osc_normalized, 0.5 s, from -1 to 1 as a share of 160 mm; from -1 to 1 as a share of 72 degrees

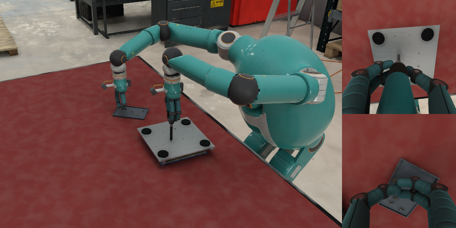R 553 -367 36, 1 10 -99, -17 -98 -10, 0, tips 0 -5 128, 12 5 130, -12 4 130. L 485 -37 160, -1 0 -100, -18 -98 0, 22, tips 0 20 145, 12 -19 146, -12 -20 146. Base. Camera 1090 1040 913, -42 -75 -52, -88 48 2

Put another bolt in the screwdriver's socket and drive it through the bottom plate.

[-0.216, 0.515, 0.360, 0.344, -0.091, 0.148, 1.00, 0.000, 0.000, 0.000, 0.000, 0.000, 0.000, 0.000, 0.000, 0.000, -0.051, -0.056, 0.378, 0.000, -0.002, -0.114, 0.89, 0.000, 0.000, 0.000, 0.000, 0.000, 0.000, 0.000, 0.000, 0.000, 0.000, 0.000, 0.000]
